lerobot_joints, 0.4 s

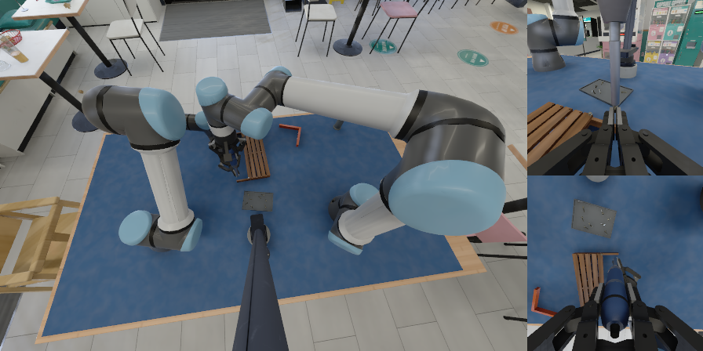R joints 51 5 97 102 90 48, 284 70 266, 0 0 -100, -5 100 0, 30. L joints 13 34 107 67 55 9, 308 79 61, -90 -38 -22, -39 92 -1, 2. Camera -99 -8 843, 43 -6 -90, -13 -99 0
{"right_j1.pos": 51.1, "right_j2.pos": 5.1, "right_j3.pos": 96.8, "right_j4.pos": 102.0, "right_j5.pos": 90.0, "right_j6.pos": 48.3, "right_grip.pos": 35, "left_j1.pos": 13.4, "left_j2.pos": 34.2, "left_j3.pos": 107.1, "left_j4.pos": 66.6, "left_j5.pos": 54.6, "left_j6.pos": 8.7, "left_grip.pos": 2}

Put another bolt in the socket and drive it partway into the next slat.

{"right_j1.pos": 51.1, "right_j2.pos": 5.3, "right_j3.pos": 97.6, "right_j4.pos": 103.0, "right_j5.pos": 90.0, "right_j6.pos": 48.3, "right_grip.pos": 0, "left_j1.pos": 13.4, "left_j2.pos": 34.4, "left_j3.pos": 107.0, "left_j4.pos": 66.4, "left_j5.pos": 54.6, "left_j6.pos": 8.8, "left_grip.pos": 0}
